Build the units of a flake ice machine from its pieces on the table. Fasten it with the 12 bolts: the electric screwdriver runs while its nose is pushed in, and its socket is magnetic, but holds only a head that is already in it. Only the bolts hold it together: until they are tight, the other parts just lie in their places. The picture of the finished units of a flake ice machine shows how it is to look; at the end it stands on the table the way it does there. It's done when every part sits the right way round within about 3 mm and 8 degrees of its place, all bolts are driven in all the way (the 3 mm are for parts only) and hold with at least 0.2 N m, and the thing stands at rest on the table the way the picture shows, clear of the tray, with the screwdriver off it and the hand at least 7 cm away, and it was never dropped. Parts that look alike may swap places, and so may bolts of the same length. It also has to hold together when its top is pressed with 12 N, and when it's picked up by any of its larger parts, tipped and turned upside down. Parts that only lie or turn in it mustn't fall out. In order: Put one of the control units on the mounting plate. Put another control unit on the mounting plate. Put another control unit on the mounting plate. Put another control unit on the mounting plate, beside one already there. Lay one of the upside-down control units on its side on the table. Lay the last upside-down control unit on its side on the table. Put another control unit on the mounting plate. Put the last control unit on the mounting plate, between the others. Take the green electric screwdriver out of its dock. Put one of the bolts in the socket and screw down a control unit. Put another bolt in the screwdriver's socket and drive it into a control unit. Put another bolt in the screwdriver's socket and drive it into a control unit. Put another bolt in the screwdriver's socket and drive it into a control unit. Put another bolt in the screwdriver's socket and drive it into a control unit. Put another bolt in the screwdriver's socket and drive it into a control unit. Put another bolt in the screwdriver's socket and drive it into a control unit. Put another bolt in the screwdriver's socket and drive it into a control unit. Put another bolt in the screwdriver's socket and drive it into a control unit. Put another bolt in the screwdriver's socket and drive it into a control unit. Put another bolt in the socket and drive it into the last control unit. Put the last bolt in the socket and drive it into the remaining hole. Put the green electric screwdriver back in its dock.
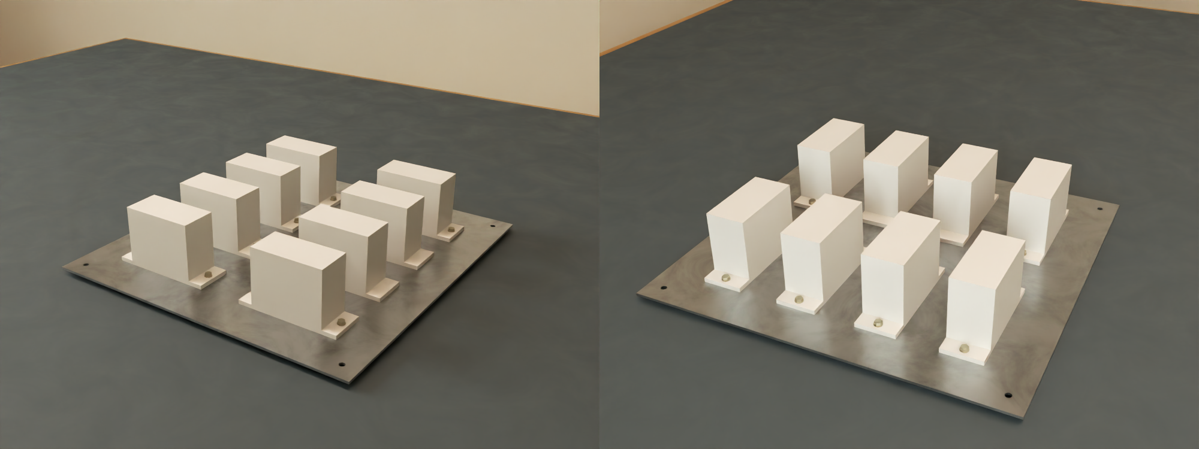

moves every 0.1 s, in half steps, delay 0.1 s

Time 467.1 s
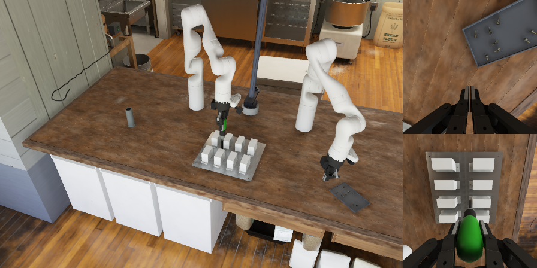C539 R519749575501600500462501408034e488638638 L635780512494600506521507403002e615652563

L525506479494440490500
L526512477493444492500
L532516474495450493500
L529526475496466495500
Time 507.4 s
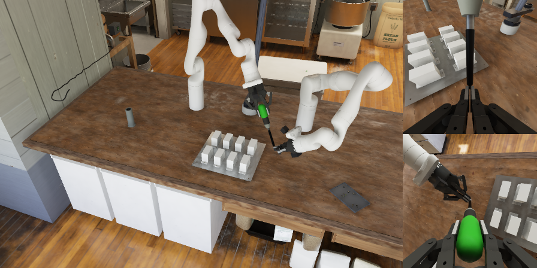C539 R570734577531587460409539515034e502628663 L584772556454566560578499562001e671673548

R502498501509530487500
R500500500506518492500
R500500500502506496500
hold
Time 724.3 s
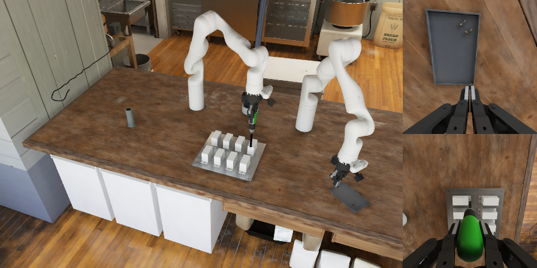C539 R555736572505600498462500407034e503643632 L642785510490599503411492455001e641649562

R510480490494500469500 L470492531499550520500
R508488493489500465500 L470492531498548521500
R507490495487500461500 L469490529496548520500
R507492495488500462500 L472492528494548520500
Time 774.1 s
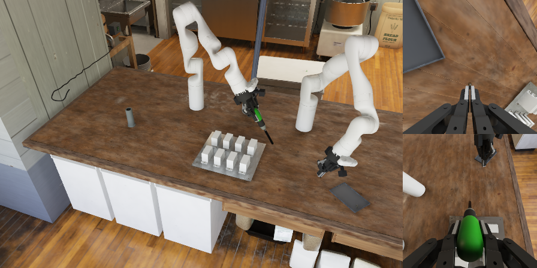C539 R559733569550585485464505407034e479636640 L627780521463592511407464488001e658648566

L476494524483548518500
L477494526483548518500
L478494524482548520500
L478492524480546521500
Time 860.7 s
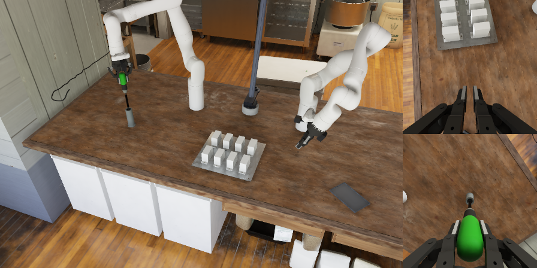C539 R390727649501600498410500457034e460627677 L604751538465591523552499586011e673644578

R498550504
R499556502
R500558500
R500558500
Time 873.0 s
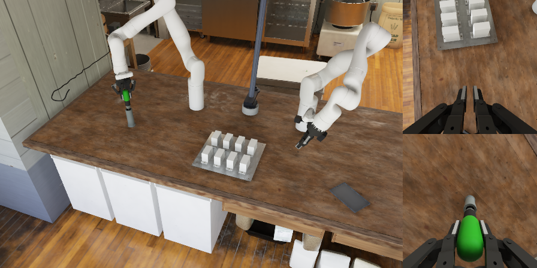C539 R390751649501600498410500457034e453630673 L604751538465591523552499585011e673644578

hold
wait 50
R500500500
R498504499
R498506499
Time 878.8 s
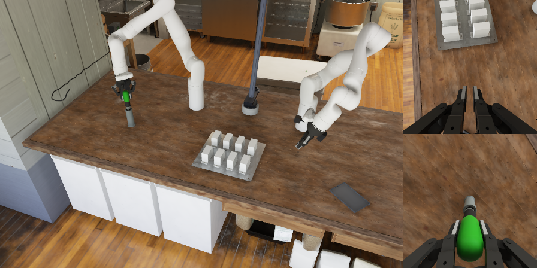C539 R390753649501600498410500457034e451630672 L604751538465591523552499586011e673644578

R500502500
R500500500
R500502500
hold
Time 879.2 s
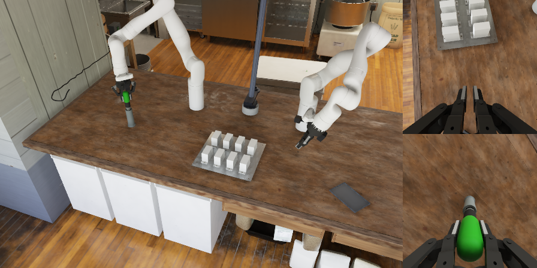C539 R390754649501600498410500457034e451631672 L604751538465591523552499586011e673644578

R500502500
hold
R500502500
hold
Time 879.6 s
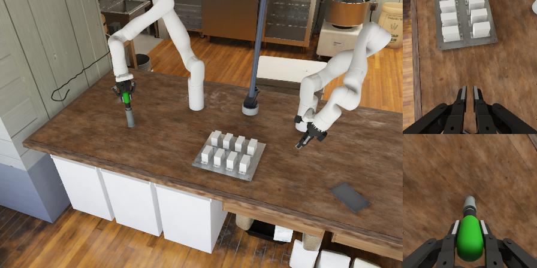C539 R390754649501600498410500457034e451631672 L604751538465591523552499585011e673644578

hold
hold
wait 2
Re496500512
hold
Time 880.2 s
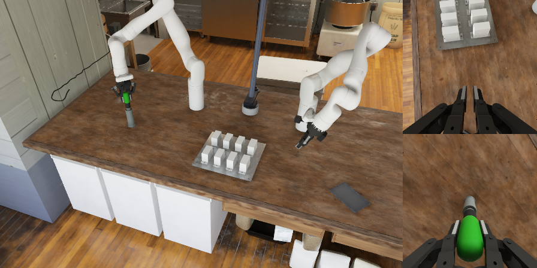C539 R390754649501600498410500457034e450631673 L604751538465591523552499585011e673644578

hold
R500498500
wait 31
R500500500
R500502500
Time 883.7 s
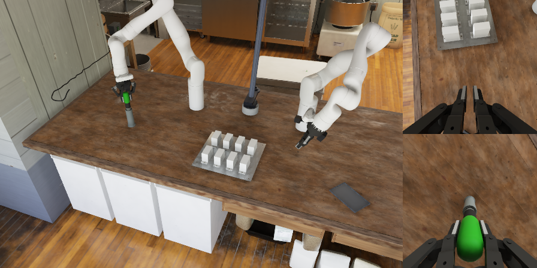C539 R390754649501600498410500457034e450631673 L604751538465591523552499585011e673644578

R500504500
hold
R500502500
hold
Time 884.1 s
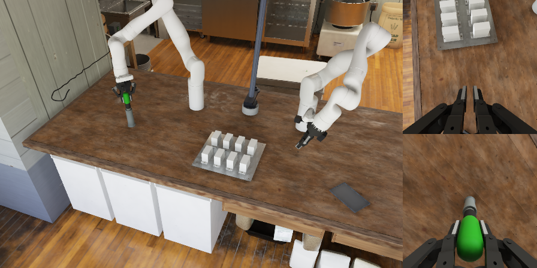C539 R390755649501600498410500457034e450631673 L604751538465591523552499585011e673644578

R500502500
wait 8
Re496500507
hold
hold
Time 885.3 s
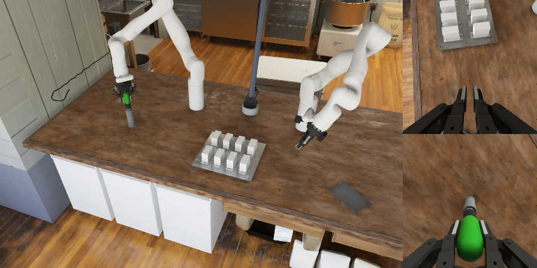C539 R390755649501600498410500457034e449631674 L604751538465591523552499585011e673644578

R500502500500500500528
hold
hold
hold
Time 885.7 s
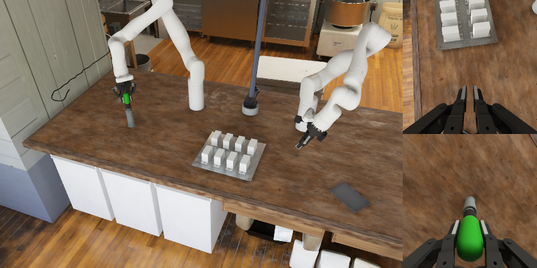C539 R390756649501600498410500457053e449631674 L604751538465591523552499585011e673644578

hold
hold
R500492500
R500478500
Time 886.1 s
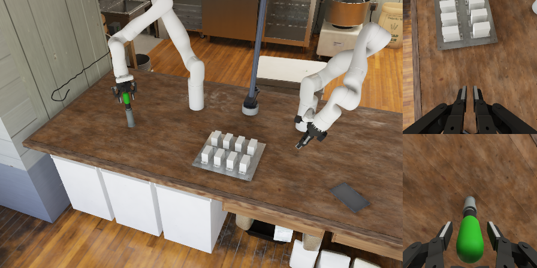C539 R390756649501600498410500457062e449631674 L604751538465591523552499585011e673644578

R500456500
R502434501
R500424500
R502430501
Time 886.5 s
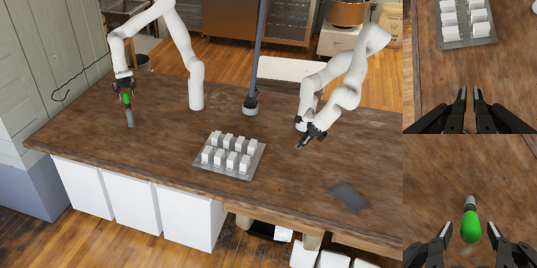C539 R390745649501600498410500457062e455628677 L604751538465591523552499585011e673644578

R502446501
R500462500
R500478500
hold
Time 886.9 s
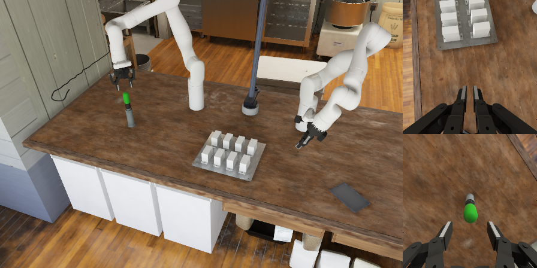C539 R391735649501600498410500457062e458627678 L604751538465591523552499585011e673644578

hold
hold
hold
hold
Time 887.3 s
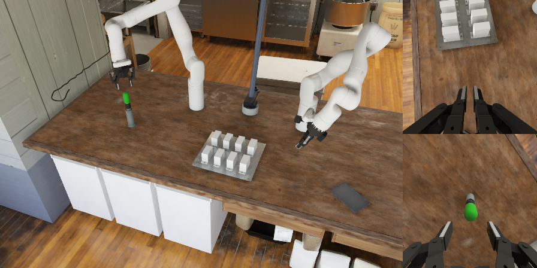C539 R391734649501600498410500457062e458627678 L604751538465591523552499585011e673644578

hold
hold
hold
hold
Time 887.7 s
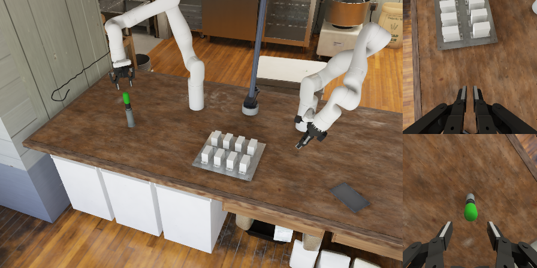C539 R391734649501600498410500457062e458627678 L604751538465591523552499585011e673644578

hold
hold
hold
hold
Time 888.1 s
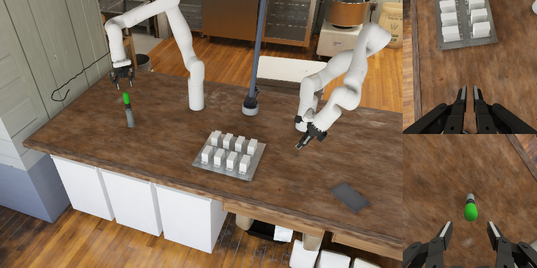C539 R391734649501600498410500457062e458627678 L604751538465591523552499585011e673644578

done
